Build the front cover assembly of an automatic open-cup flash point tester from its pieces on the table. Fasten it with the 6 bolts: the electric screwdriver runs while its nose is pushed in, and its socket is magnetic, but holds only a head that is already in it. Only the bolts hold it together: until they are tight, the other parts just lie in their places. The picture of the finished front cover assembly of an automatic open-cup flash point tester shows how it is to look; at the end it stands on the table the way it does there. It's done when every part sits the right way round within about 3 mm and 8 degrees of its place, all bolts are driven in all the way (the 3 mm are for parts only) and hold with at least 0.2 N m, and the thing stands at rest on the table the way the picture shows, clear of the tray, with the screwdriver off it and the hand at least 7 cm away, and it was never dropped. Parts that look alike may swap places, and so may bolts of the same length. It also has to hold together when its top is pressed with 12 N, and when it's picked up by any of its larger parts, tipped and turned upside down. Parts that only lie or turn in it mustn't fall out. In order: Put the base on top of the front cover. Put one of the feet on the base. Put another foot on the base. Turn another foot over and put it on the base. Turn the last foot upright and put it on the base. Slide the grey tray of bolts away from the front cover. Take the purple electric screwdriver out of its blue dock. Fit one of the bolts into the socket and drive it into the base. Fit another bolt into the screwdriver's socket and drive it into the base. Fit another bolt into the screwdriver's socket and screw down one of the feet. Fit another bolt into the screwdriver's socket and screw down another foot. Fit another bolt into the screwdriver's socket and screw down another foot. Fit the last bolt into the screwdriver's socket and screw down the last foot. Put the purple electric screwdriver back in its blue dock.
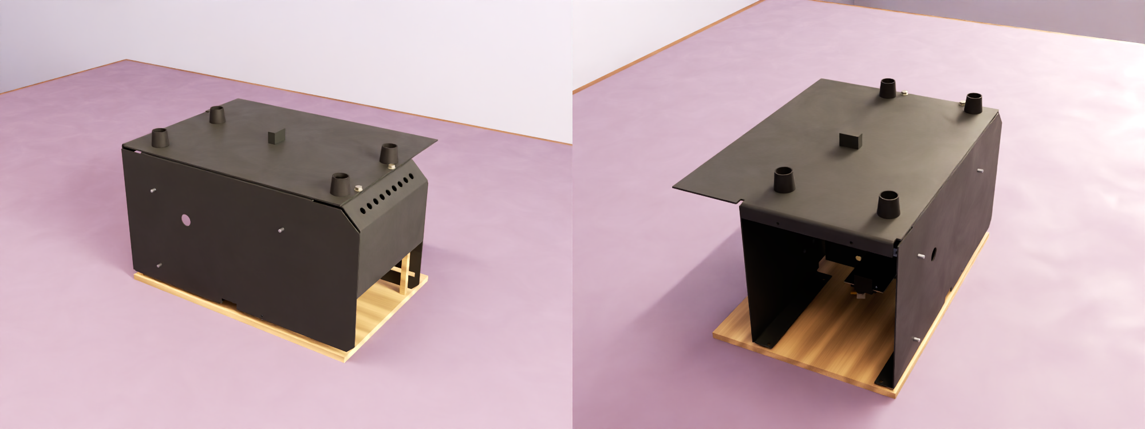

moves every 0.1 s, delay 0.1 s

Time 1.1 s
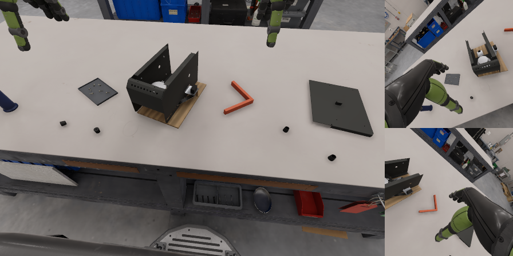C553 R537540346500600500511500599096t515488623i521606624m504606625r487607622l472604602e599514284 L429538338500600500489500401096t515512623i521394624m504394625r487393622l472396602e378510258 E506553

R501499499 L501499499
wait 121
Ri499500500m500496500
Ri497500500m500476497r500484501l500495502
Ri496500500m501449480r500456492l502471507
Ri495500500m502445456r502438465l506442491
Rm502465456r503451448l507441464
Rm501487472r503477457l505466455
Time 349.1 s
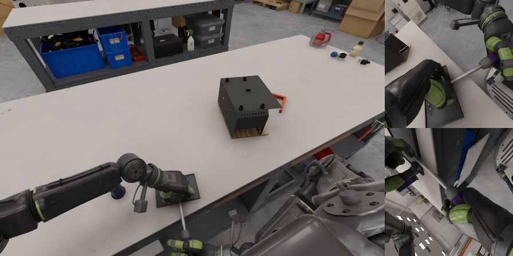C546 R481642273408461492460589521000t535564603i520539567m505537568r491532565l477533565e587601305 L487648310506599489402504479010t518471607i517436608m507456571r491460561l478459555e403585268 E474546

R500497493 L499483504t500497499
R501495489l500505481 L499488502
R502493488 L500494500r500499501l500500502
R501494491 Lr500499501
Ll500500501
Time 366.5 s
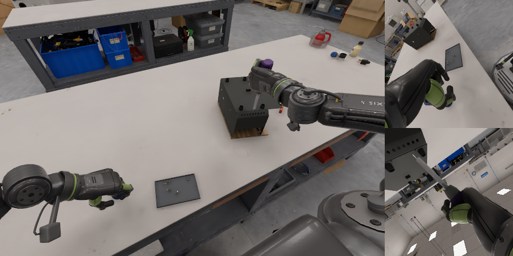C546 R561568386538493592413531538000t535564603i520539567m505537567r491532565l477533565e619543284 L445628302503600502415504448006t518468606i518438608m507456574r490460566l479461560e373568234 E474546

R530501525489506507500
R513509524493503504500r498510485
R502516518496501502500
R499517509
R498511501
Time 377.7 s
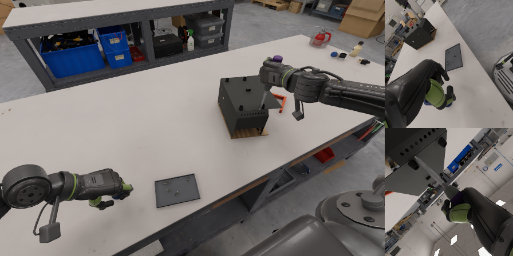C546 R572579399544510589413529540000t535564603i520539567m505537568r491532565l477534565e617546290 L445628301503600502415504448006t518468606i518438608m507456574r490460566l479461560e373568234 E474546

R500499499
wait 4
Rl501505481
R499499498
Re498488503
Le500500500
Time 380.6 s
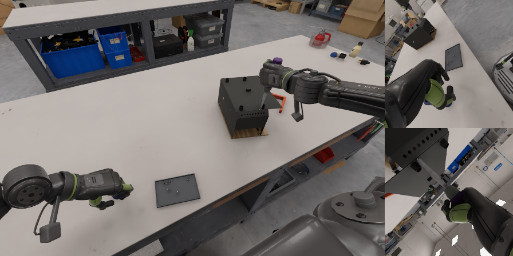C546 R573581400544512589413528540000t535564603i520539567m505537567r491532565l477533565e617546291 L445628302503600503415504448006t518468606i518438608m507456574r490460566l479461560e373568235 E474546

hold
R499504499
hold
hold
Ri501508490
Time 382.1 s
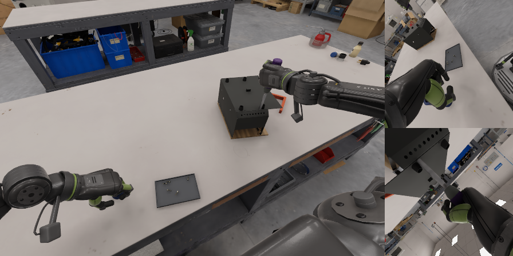C546 R573581400544512589413528540000t535564603i520539567m505537567r491532565l477533565e617546291 L445628302503600503415504448006t518468606i518438608m507456574r490460566l479461560e373568235 E474546

Rm500509490
hold
R499504499
hold
hold
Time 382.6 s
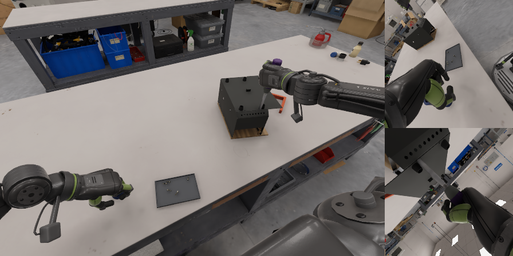C546 R573581400544512589413528540000t535564603i520539567m506537568r491532565l477533565e617546291 L445628302503600503415504448006t518468606i518438608m507456574r490460566l479461560e373568235 E474546

hold
hold
R500504499
hold
Rm500508489
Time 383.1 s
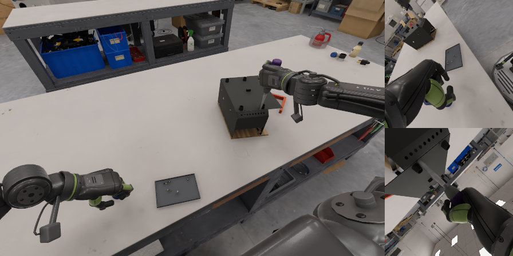C546 R573582400544512589412528539000t535564603i520539567m506537568r491532565l477534565e617546291 L445628302503600503415504448006t518468606i518438608m507456574r490460566l479461560e373568235 E474546

hold
hold
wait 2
Re497492504
Rl500505481
hold
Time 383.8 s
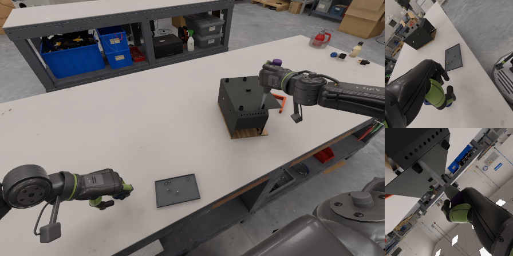C546 R573582400544512589413528540000t535564603i520539567m506537568r491532565l477534565e617544292 L445629302503600503415504448006t518468606i518438608m507456574r490460566l479461560e373568235 E474546

hold
hold
Rl501505481
Ri500507490
hold
hold
hold
hold
Ri501507490
hold
Rm500508489
hold
hold
hold
hold
Rr499510486
hold
hold
hold
Rm499508489
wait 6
Rm500508489
hold
hold
hold
hold
hold
Rl502505481
Rl501505480
Rl501505481
Rl500508481
Ri501508491l500507479
Rl500508481
Rl500507479
Rl500508481
Rr499510485l500507480
Rl500507481
Rl500507480
Rl500507481
Rl500507480
Ri500508491l500507481
Rl500507480
Rl500507481
Rl500507480
Rl500507481
Rl500507480
Rl500508481
Rl500507480
Rr498510485l500507481
Ri501507490l500507480
Rl500507481
Rl500507480
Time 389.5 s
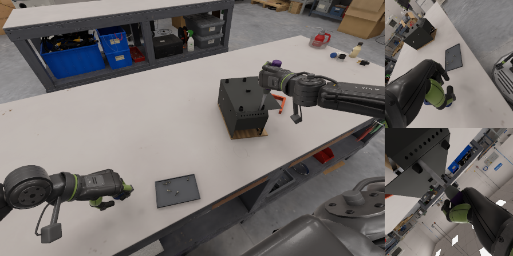C546 R573582400544512589413528540000t534564603i520539567m506537567r491532565l477533565e617544291 L445629302503600503415504448006t518468606i518438608m507456574r490460566l479461560e373568235 E474546

Rm500508489l500508481
Rl500507480
Rl500508481
Rl500507480
Rl500508481
Rl500507480
Rr499510486l500508481
Rl500507480
Rl500507481
Rl500507480
Rl500507481
Rl500507480
Rl500508481
Rl500507480
Rl500508481
Rl500507480
Rl500507481
Ri501508491l500507480
Rl500507481
Rl500507480
Rr499510485l500508481
Rl500507480
Rl500508481
Rl500507480
Rl500507481
Rl500507480
R499502499l500507481
R499498498l500507480
R498493497l500507481
R498488497l500507480
R497480496502500499500l500507481
R494471493503499499500l500507480
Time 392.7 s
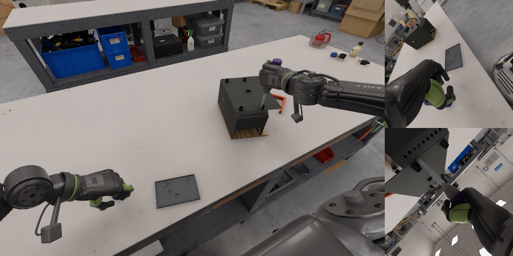C546 R572579399544511589413528540000t535564603i520539567m506537567r491532565l477534565e617542290 L445629301503600502415504448006t518468606i518438608m507456574r490460566l479461560e373568234 E474546

R487475487505497497500l500507481
R477488479509495494500l500507480
R469497474513494493500l500507481
R466500473514493493500l500507480
R466500473514492492500l500507481
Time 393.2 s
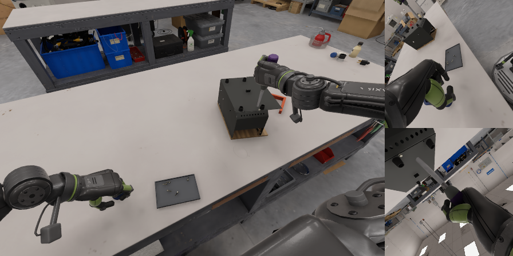C546 R563571391538495592413530538000t534564603i520539567m506537567r491532565l477534565e617541289 L445629301503600502415504448006t518468606i518438608m507456574r490460566l479461560e373568234 E474546

R465499472514492492500l500507480
R465498472514493492500l500507481
R466499472514493492500l500507480
R467502473514493492500m499508489l500507481
R467504473515493493500l500507480
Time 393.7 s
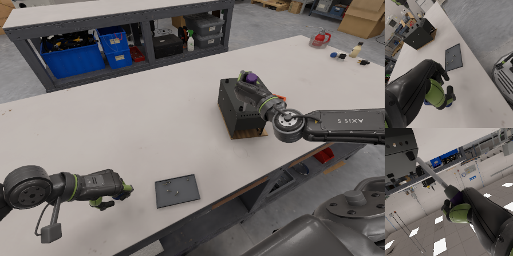C546 R543571377522465591412533534000t534564603i520539567m506537567r491532565l477534565e616549293 L445629301503600502415504448006t518468606i518438608m507456574r490460566l479461560e373568234 E474546

R468505472515493493500i500507490l500507481
R470507471514492492500l499507480
R472508470514492492500l500507481
R474511469514492492500l500507480
R474513468512492491500l500507481
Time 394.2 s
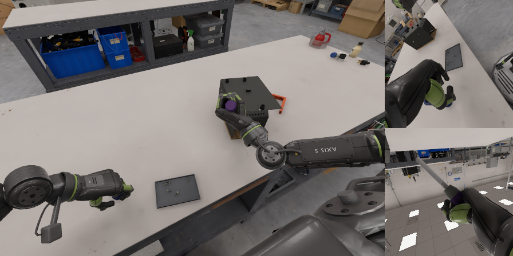C546 R524575359501437578413537531000t534564603i520539567m505537567r491532565l477534565e611566299 L445629301503600502415504448006t518468606i518438608m507456574r490460566l479461560e373568234 E474546

R474516466510491490500l500507480
R475519465508489490500l500507481
R476522465508489490500r498510486l500507480
R478523465508489490500l500507481
R480525464508490490500l500507480
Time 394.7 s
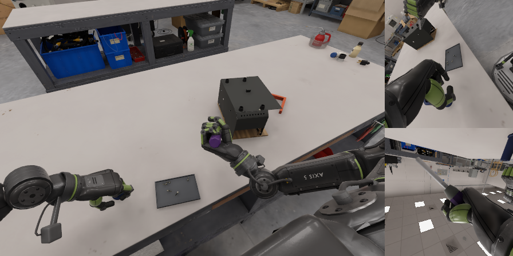C546 R510585340475427563415548523000t534564603i520539567m505537567r491532565l477534565e609576299 L445629301503600502415504448006t518468606i518438608m507456574r490460566l479461560e373568234 E474546

R481527464507490490500l500507481 L504500501500501500500t499507501i499493500
R482528466507490490500l500507480 L512503506500503499500
R484528467508490490500l500507481 L520507513501506499500
R486528466508489490500l500507480 L528509519501509499500t500502499
R489527466508489489500l500507481 L534510522501510499500
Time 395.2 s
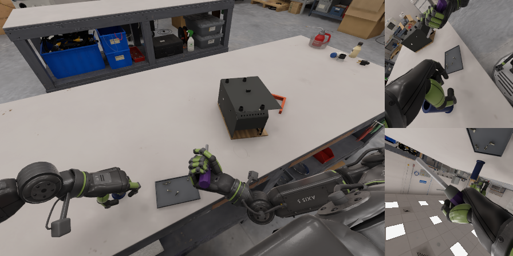C546 R499601321451425545422561515000t534564603i520539567m505537567r491532565l477534565e606586298 L452632306504600503411505454016t517474607i517431608m507456574r490460566l479461560e378572244 E474546

R492527466508489489500i501508491r499510486l500506480 L536511523501511499500
R494527466508489489500l500507481 L535512523501511499500
R497528464509489488500l500506480 L535511524501510498500
R501528463509490488500m500509490l500507481 L534511524501510498500e533513532
R506527464509490488500l500506480 L534512523501511498500
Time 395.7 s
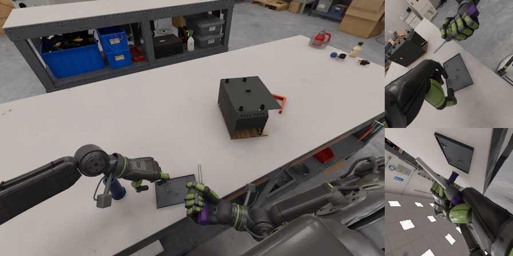C546 R495618300429433522433574511000t534564603i520539567m505537567r491532564l477534565e605589295 L471638319508600502404508473016t517474606i517431608m507456574r490460566l479461560e394580263 E474546

R510525466509490488500l500507481 L534512522501511499500
R514523468510491487500l500506480 L534510523501510499500
R516522469510491487500l500507481 L530508521501509498500
R517521470509490487500l500506480 L522506515501507499500
R514518473508491489500l500507481 L513503509501504500500
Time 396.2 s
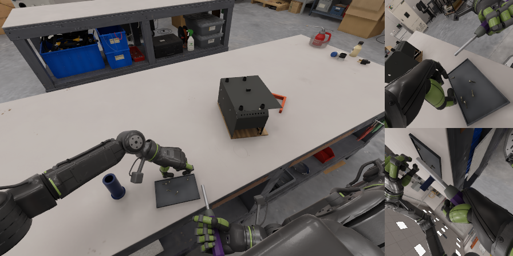C546 R501632282414449497449585515000t534564603i520539567m506537567r491532565l477534565e608585293 L489644331511599500401511492016t517474606i517431608m507456574r490460566l479461560e416585275 E474546

R511513478507493491500l500507480
R507508485504496494500l500507481 L500499500
R502502493502498497500l500506480 L499499499501500499500
R500500498l500507481
Rl500507480 L499499499500500500500
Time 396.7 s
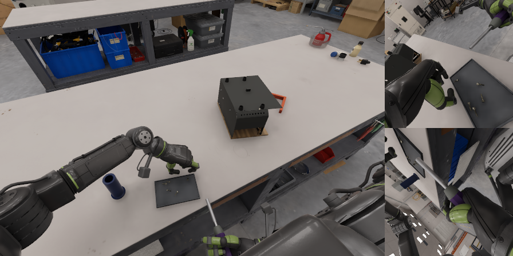C546 R505638273410460486458589518000t534564603i520539567m506537567r491532564l477534565e609583292 L491644333511599501401511495016t517474606i517431608m507456574r490460566l479461560e418586276 E474546

Rl500507481
Rl500507480
R499498499501500499500l500507481
Rl500506480
R500499499l500507481
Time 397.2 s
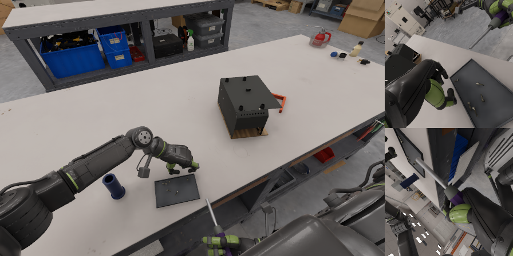C546 R505638273409460485458589518000t534564603i520539567m506537567r491532564l477534565e609583292 L491644333511599501401511495016t517474606i517431608m507456574r490460566l479461560e418586276 E474546

R500499499l500506480
Rl500507481
Rl500507480
Rl500507481
Rm500508489l500507480
Rl500507481
Rl500507480
Rr498510486l500507481
Rl500507480
Rl500507481
Rl500506480
Rl500507481
Rl500506480
Rm499508490l500507481
Rl500507480
Rl500507481
Rl500507480
Rl500507481
Rr499510486l500507480
Rl500507481
Rl500507480
Rl500507481
Rl500507480
Rl500507481
Rl500507480
Rl500507481
Rl500507480
Rl500507481 L501501498500498500500e499497501
Rl500507480 L502505496500494500500
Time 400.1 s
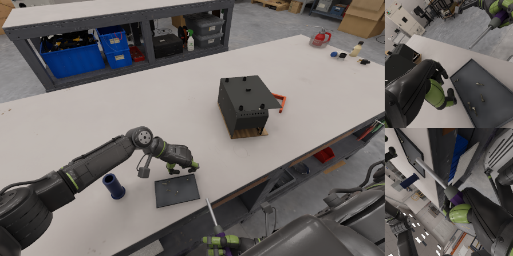C546 R505638273409460485458589518000t534564603i520539567m505537567r491532564l477534565e609583292 L491645333511599501401511493016t517475606i517431608m507456574r490460566l479461560e418585276 E474546

Rl500507481 L502508495500493500500
Rl500506480 L503508494500493500500
Rl500507481 L502508495500495500500
Rl500507480 L500508497
Rl500507481 L500507498
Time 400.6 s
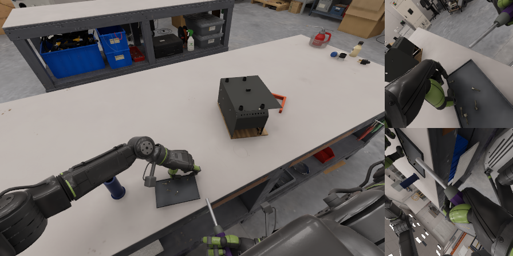C546 R505638273409460485458589518000t534564603i520539567m505537567r491532564l477534565e609583292 L492649332511599502402511483016t517475606i517431608m507456574r490460566l479461560e416587274 E474546

Rm500509490l500507480 L500503499
Rl500507481
Rl500507480
Rl500507481
Rl500507480
Rl500507481
Rl500506480 L499500499t499500501
Ri500507490l500507481 L499501499
Rl500507480 L500502499
Rl500507481 L500503499t500499500i501502499r500499500
Rl500507480 Lt500497499i501504498m500500499r500499498l500500499
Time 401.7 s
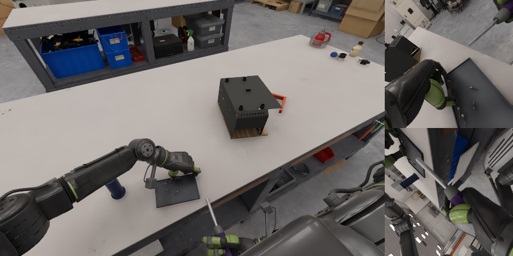C546 R505638274409460485458589518000t534564603i520539567m506537567r491532564l477534565e609583293 L493651332510599502402511483016t517475606i517431608m507456574r490460566l479461560e416588274 E474546

Rl500507481 L499502499t500494498i501506497m500500497r500500497l500500497
Rl500506480 Lt500493498i500506498r500500497l501500497
Rl500507481 Lt500496500i500502500m500500497r500500497
Rl500507480 Lt499496500i500502500m500500497r500500497l501499498
Rl500507481 Lt499497500i500503500m500500497r500500497l501500498
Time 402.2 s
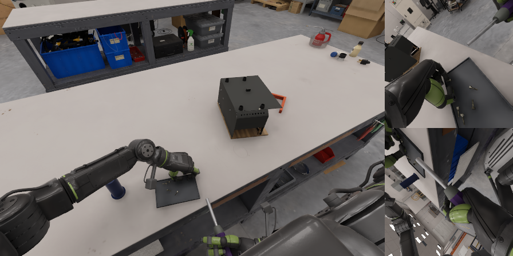C546 R505638274409460485458589518000t534564603i520539567m506537567r491532564l477534565e609583292 L492651331510599502402510483007t518469605i518437606m507456570r490460563l479461557e416588274 E474546

Rl500507480 L500501500t500496499m500500497r500500497l500500498
Rl500507481 L500501500t500498500m500500497r500499497l500500498
Rl500507480 Lt500496500i501503500m500500497l500500498
Rr498510486l500507481 L500501499t499498500i500502500m500500497r500499497l500499498
Rm500508489l500507480 Lt499497500i500503500r500499498l500499498
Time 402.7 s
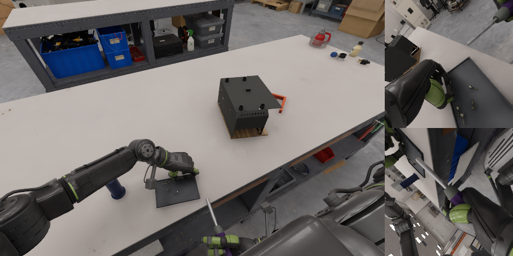C546 R505638274409460485458589518000t534564603i520539567m506537567r491532564l477534565e609583292 L492652332510599502402511483000t519464604i519442606m507456565r490459558l479460553e417588274 E474546

Rl500507481 Lt499497499i500503499m500499498
Ri501508491l500506480 Lr500499499l500499499
Rl500507481 L500502499t499497499i500503500r500499499l500499499
Rl500507480 Lt500499501i500500502m500500501
Rl501507481 Lm500500502r500499501l501500501
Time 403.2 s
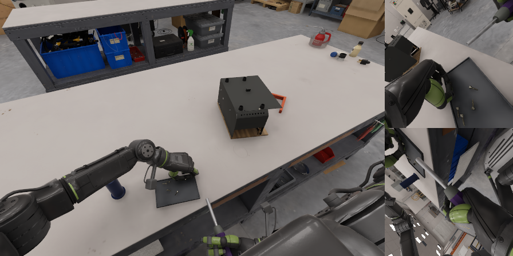C546 R505638274409460485458589518000t534564603i520539567m506537567r491532564l477534565e609583292 L493652332511599502402511483000t518463604i519445604m507455563r490458556l478458551e417589274 E474546

Rl500507480 L499502500t500499500
Rl500507481 Lr500500502l501501502
Rm499508490l500506480 Lm500500501
Rl500507481 Lm500501502r500501501
Rl500506480 L499502499l500500501
Rl501507481 Lr500500501
